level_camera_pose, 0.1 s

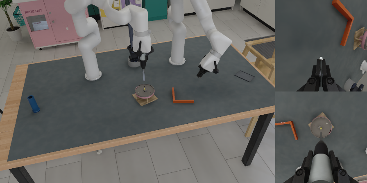R -13 768 1179, 0 100 0, -98 0 19, 34. L 365 991 1285, -56 79 -24, -77 -61 -22, 2. Camera 1082, -4 66 75, 100 6 0
R497692545500600500402500519034 L591748571444579476423439478002

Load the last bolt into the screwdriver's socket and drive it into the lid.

R497692545500600500402501519000 L583747569441576473422437495000
